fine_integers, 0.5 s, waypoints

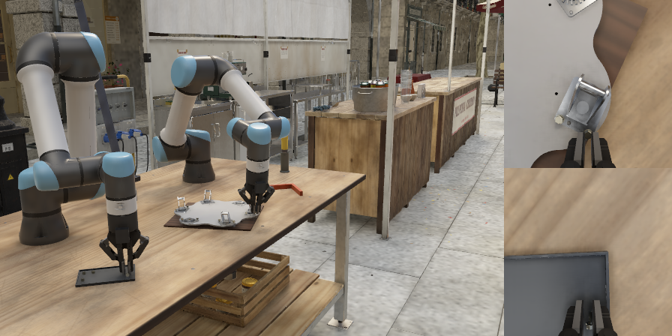R 500 -507 32, -2 2 -100, 76 65 0, 8. L 585 33 51, -16 16 -97, 71 70 0, 6. Camera 1423 -1412 576, -49 84 -23, 86 50 -2
50000,-50667,3159,-13039,-28247,-160,797,58459,3302,5135,-11301,-27010,-1306,563

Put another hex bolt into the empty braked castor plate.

49998,-50667,2959,-13248,-28111,-197,900,58457,3287,5149,-11302,-27009,-1308,12
